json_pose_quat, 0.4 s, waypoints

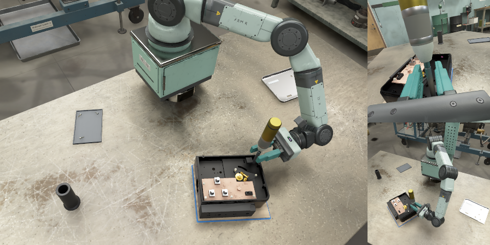R 471 -9 116, -23 -97 -5, -97 23 1, 26. Camera 662 -489 829, -46 40 -80, 57 82 8
{"arm": {"position": [0.471, -0.009, 0.116], "rotation": [0.544, 0.453, -0.564, 0.425], "gripper": 0.026}}

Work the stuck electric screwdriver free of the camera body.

{"arm": {"gripper": 0.000}}
